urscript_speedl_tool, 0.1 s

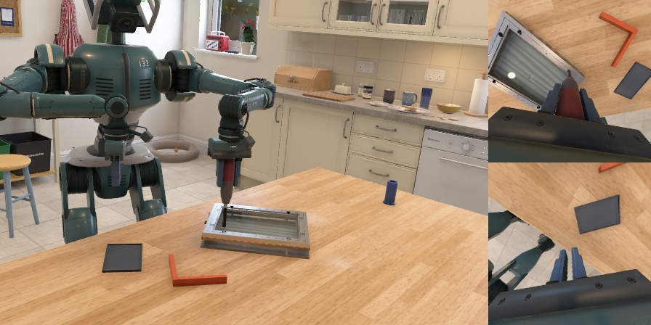R -322 434 1238, 0 100 0, 15 0 -99, 10. L -16 415 1238, 0 100 -1, -93 -1 -37, 35. Base. Camera 614, 2 28 96, 100 -7 0

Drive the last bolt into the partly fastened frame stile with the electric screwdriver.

speedl(in_tool([0.000, 0.000, 0.000, 0.00, 0.00, 0.00]), a=5) # right
rq_move(232) # right
speedl(in_tool([-0.008, 0.003, 0.033, 0.00, 0.00, 0.00]), a=5) # left
rq_move(253) # left
set_base([0.000, 0.000, 0.00])
